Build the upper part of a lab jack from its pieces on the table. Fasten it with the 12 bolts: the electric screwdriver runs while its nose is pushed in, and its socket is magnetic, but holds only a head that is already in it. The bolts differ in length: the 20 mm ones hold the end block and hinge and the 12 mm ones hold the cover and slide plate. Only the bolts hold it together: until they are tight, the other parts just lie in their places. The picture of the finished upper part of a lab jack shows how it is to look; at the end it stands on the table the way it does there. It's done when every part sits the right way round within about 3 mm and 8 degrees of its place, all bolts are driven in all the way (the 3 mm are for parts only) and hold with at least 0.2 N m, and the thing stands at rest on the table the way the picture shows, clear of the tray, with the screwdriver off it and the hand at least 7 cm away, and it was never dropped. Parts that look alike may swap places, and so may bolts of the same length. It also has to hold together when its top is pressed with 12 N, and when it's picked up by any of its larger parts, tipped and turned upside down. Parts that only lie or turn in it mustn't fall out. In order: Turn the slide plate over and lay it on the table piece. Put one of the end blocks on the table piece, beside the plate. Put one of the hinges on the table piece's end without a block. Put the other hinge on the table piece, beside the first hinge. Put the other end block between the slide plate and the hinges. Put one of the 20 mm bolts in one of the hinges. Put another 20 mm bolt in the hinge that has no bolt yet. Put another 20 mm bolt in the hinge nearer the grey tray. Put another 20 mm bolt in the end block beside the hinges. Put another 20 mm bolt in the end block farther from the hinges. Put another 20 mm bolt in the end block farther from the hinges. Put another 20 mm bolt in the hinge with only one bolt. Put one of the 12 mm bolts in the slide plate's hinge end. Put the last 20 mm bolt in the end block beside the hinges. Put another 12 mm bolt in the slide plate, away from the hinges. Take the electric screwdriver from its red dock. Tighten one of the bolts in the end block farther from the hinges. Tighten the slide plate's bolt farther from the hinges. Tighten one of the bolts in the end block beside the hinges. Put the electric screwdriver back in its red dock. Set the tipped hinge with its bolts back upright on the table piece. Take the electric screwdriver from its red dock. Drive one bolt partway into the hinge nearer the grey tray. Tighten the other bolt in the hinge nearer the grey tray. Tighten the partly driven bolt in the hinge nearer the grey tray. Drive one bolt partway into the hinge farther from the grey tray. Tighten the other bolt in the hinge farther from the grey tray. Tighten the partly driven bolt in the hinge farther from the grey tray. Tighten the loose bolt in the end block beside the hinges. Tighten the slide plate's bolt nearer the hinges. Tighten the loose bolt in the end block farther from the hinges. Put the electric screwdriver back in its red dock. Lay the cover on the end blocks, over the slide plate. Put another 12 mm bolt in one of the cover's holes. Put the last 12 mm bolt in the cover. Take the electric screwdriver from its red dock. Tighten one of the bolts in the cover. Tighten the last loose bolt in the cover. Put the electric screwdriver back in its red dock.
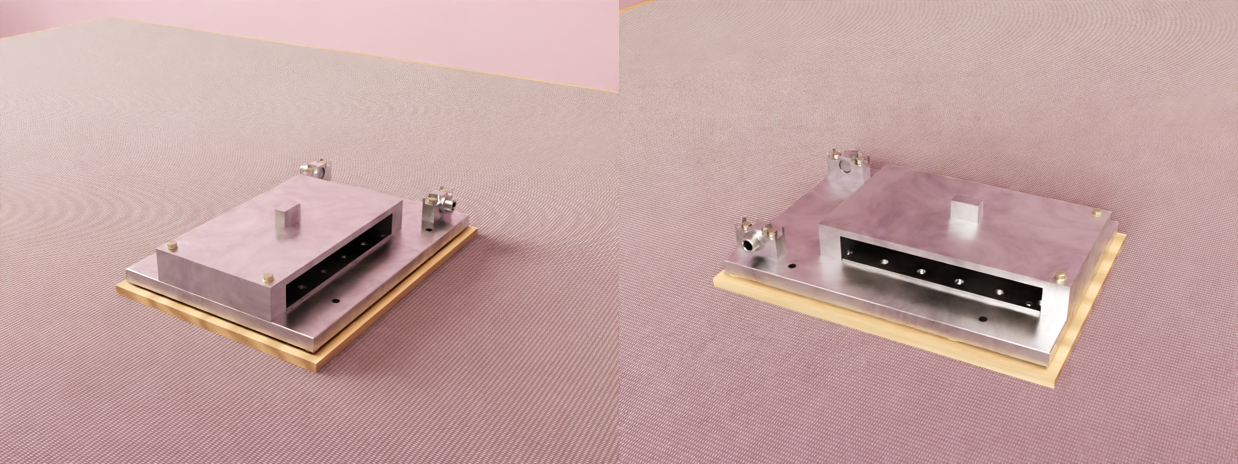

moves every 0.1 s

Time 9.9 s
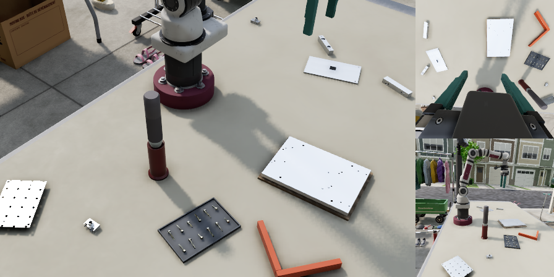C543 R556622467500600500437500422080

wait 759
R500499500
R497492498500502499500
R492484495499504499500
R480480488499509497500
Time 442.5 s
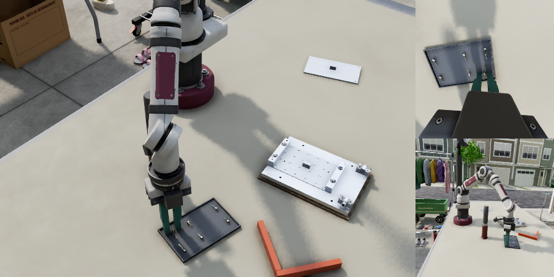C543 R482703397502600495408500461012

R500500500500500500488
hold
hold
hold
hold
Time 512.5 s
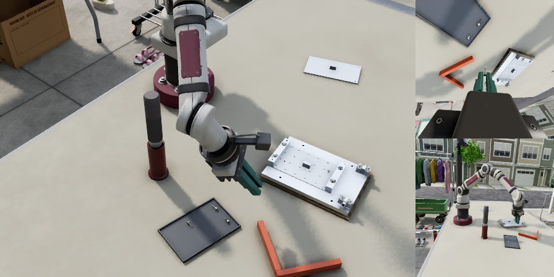C543 R529680407551584517517471594006

R544496525499481475500
R545499525500481475500
R545501526500481475500
R546501526499482475500
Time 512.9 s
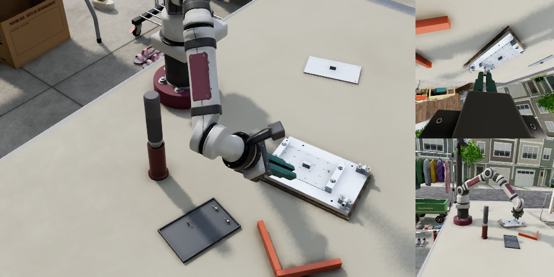C543 R545679417568566531485471595006

R546502526499482475500
R545503526499481475500
R543504526500481475500
R543507526500482475500
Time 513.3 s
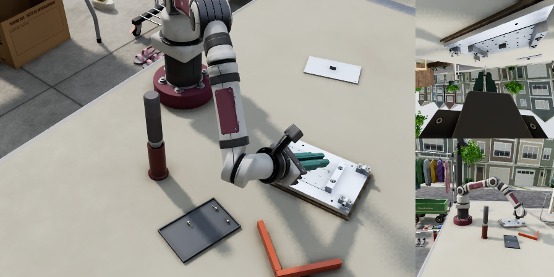C543 R565680429576538553449485584006

R542510526499483476500
R532515521499488482500
R519519513500493489500
R509518506500497494500
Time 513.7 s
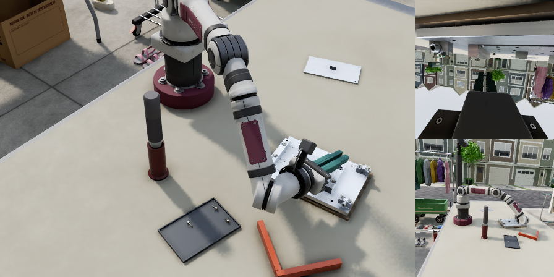C543 R577686436573522565434499575006

R503513502
R500507500
hold
R500501500
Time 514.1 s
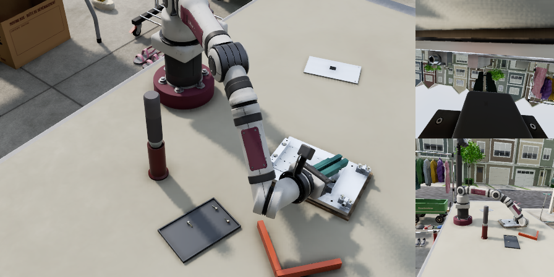C543 R577689437573521565434500575006

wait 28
R500501500
R501503500
R501504499
R501504499
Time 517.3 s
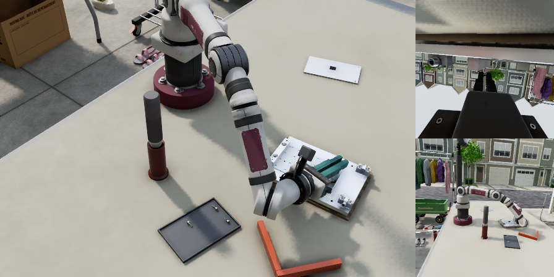C543 R577689437573521565434500575006

R500503500
R500502500
R500502500
R500503500
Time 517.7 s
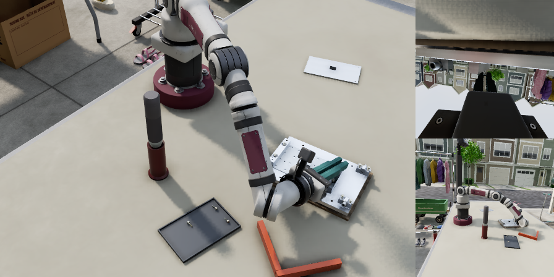C543 R577691436573521565434500575006

R500503500
R500503500
R500503500
R500503500
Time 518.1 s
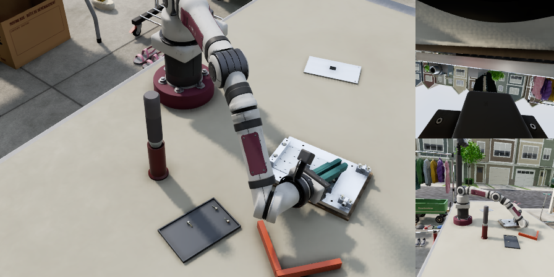C543 R577692436573521565434500575006

R500503500
hold
hold
hold
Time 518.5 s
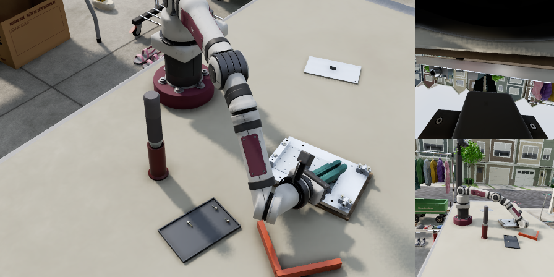C543 R577693436573521565434500575006

hold
hold
hold
hold
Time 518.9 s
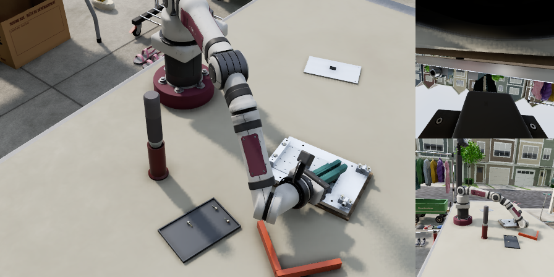C543 R577693436573521565434500575006

hold
hold
hold
hold
